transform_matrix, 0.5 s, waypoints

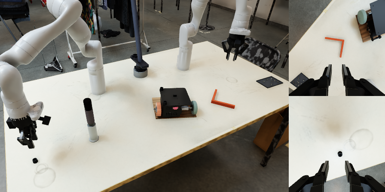R 440 -727 122, 0 0 -100, 93 -38 -1, 38. L 488 283 291, 0 0 -100, -71 -70 0, 24. Camera 1190 -627 787, -71 39 -59, 48 88 1
right matrix: 0.375 0.927 -0.005 0.440 0.927 -0.375 0.002 -0.727 0.000 -0.005 -1.000 0.122; gripper: 0.038
left matrix: 0.705 -0.709 -0.002 0.488 -0.709 -0.705 0.002 0.283 -0.003 0.000 -1.000 0.291; gripper: 0.024

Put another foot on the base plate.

right matrix: 0.404 0.915 0.005 0.445 0.915 -0.404 0.000 -0.753 0.002 0.005 -1.000 0.071; gripper: 0.039
left matrix: 0.705 -0.709 -0.004 0.488 -0.709 -0.705 0.002 0.283 -0.005 0.002 -1.000 0.291
